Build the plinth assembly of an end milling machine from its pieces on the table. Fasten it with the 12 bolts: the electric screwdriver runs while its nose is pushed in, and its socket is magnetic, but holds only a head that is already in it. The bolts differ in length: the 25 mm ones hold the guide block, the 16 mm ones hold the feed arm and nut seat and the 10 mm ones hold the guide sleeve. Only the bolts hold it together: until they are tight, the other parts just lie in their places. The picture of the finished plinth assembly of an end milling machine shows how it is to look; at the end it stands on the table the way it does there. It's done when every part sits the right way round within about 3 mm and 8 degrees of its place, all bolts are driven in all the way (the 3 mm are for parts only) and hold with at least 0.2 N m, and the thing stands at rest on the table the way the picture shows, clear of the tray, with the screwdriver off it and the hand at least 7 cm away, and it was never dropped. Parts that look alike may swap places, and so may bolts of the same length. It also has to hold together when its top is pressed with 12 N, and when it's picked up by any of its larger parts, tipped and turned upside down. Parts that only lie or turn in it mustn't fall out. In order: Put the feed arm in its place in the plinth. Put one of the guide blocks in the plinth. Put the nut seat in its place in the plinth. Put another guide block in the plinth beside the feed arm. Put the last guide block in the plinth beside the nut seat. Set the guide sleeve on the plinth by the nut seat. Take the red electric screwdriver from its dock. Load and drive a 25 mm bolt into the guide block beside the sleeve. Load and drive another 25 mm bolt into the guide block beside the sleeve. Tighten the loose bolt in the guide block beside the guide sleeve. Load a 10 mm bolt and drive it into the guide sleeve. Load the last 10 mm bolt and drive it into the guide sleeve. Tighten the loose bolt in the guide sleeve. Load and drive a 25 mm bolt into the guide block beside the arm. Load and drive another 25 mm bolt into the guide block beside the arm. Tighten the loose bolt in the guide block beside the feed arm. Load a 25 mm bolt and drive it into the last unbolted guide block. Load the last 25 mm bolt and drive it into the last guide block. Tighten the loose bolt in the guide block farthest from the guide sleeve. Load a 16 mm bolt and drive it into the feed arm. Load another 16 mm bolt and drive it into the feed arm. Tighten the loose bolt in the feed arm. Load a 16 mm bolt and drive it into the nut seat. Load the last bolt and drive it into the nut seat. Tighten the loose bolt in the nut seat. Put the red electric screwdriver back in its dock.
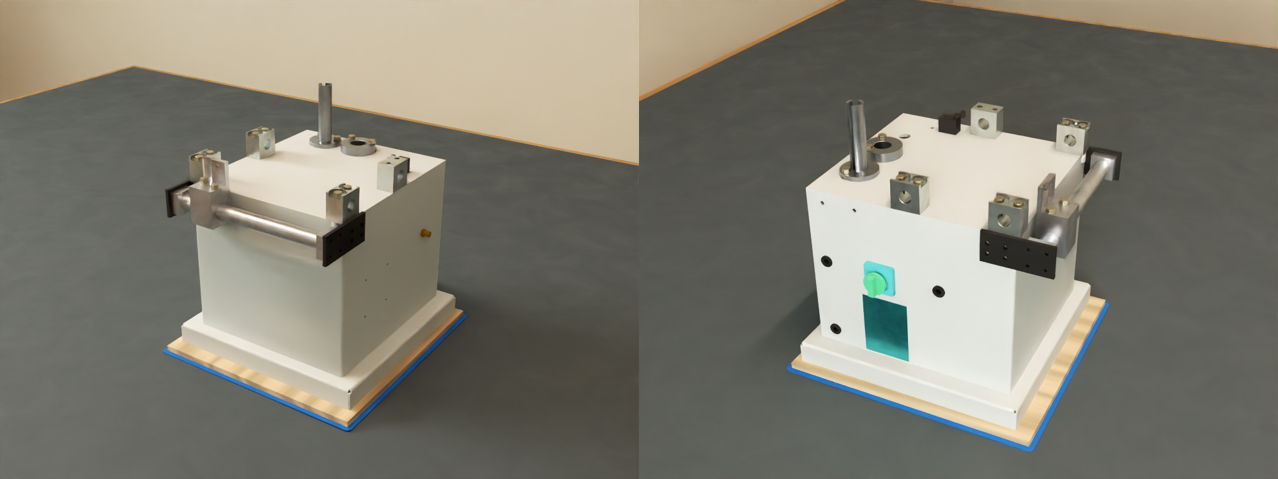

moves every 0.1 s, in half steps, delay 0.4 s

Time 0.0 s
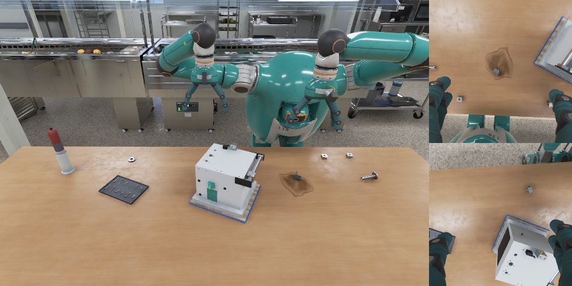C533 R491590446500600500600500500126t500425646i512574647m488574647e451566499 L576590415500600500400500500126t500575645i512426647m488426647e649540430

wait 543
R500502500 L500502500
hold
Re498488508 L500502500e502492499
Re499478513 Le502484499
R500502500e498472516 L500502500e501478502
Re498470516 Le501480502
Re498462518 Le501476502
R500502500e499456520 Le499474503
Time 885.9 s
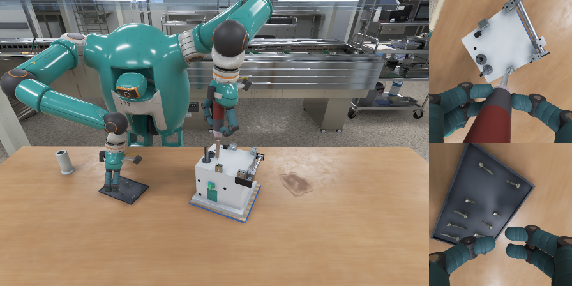C533 R414645402482597486517489402011t500485630i512513631m488514630e355563423 L503582391491599513553515417021t500519628i512483630m488479630e531513453

L501506502
L501506502
L501506502
L499506503
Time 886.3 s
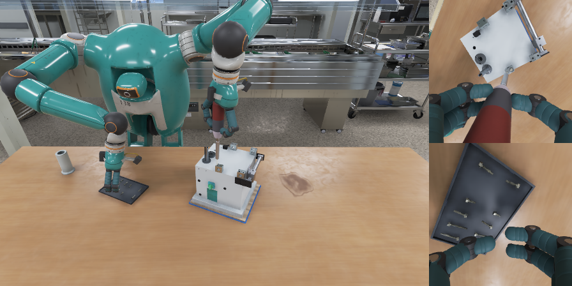C533 R414645402482597486517489402011t500485630i512513631m488514630e355563423 L502582390491599513553515417021t500519628i512483630m488479630e531513453

L499508503
L500508500
L500506500
L500504500
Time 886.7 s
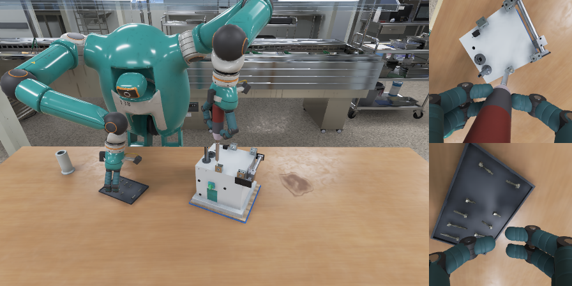C533 R414645402482597486517490402011t500485630i512513631m488514630e355563423 L502584391491599513553515417021t500519628i512483630m488479630e531514453

L498504501
hold
L499500498
L501500497
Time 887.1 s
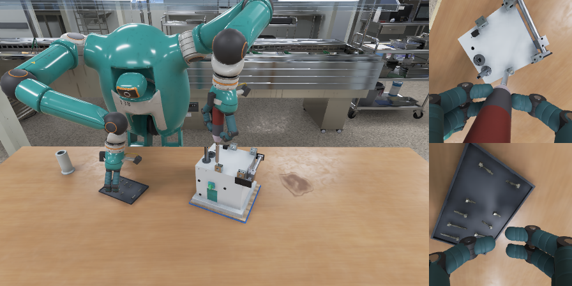C533 R414645402482597486517490402011t500485630i512513631m488514630e355563423 L502586391491599513553515417021t500519628i512483630m488479630e532514453

L503500498
hold
L502500503
L498500504
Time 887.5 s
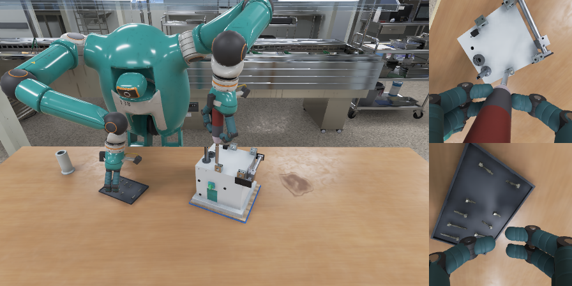C533 R414645402482597486517489402011t500485630i512513631m488514630e355563423 L502586391491599513553515417021t500519628i512483630m488479630e532515453

L497498502
L497498499499500498500
L499498498m500510495
L501498497
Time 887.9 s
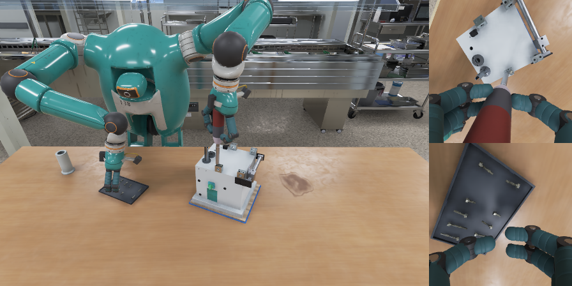C533 R414645402482597486517490402011t500485630i512513631m488514630e355563423 L503587391491599513553515417021t500519628i512483630m488479630e532515453

L503498498
hold
L501500502
L499500503
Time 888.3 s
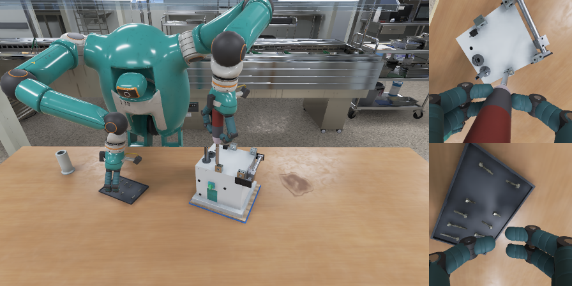C533 R414645402482597486517490402011t500485630i512513631m488514630e355563423 L502587391492599512554514417021t500519628i512483630m488479630e532514453

hold
hold
hold
hold
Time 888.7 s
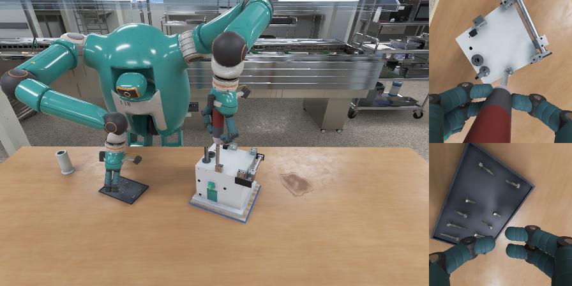C533 R414645402482597486517489402011t500485630i512513631m488514630e355563423 L503587391492599512554515417021t500519628i512483630m488479630e532515453

hold
hold
hold
hold
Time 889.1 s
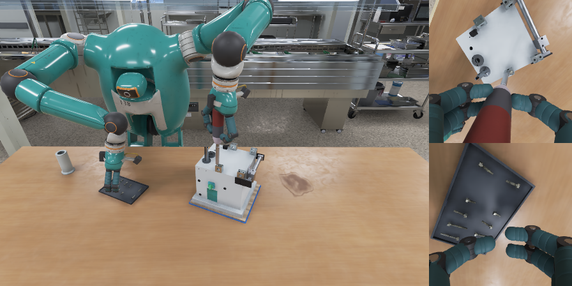C533 R414645402482597486517490402011t500485630i512513631m488514630e355563423 L503587391492599512554514417021t500519628i512483630m488479630e532515453

hold
hold
hold
hold
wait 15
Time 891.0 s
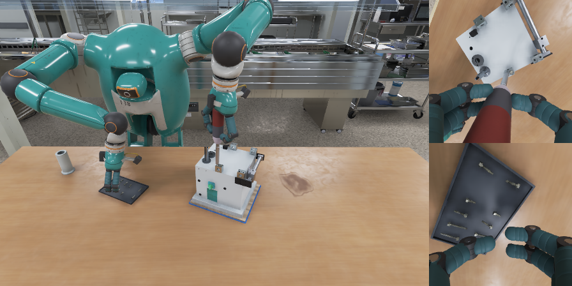C533 R414645402482597486517489402011t500485630i512513631m488514630e355563423 L503587391492599512554514417021t500519628i512483630m488479630e532515453

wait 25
Lt500490496
hold
hold
hold
hold
hold
hold
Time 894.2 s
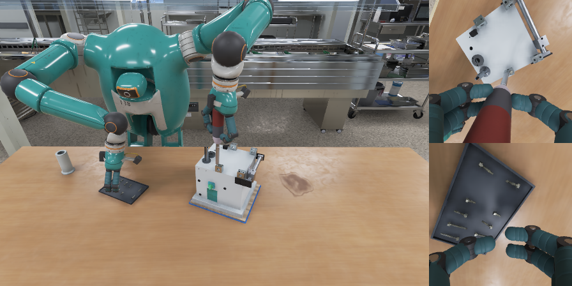C533 R414645402482597486517489402011t500485630i512513631m488514630e355563423 L503587391492599512554514417021t500519628i512483630m488479630e532515453

hold
hold
hold
hold
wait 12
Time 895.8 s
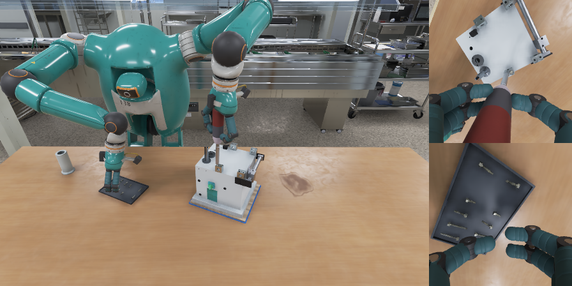C533 R414645402482597486517489402011t500485630i512513631m488514630e355563423 L503587391492599512554514417021t500519628i512483630m488479630e532515453

R501502502
R504510502 L500502500
R507518500t500501499i500499500m500499500 L500504500
R510528501500498500500 L502506499
R510532501t500501500 L502508499
R507530500 L502510499
R503522498 L500510500
R502512499 L500510500
